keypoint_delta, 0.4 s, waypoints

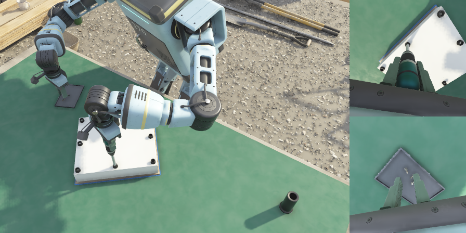R -520 1016 1014, 2 100 2, -75 0 66, 24. L -221 852 611, -1 100 0, -65 -1 76, 31. Base. Camera 1819, 0 76 65, 100 0 0

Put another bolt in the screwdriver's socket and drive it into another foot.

R500500500 L501500500520500475480500521 B500500500
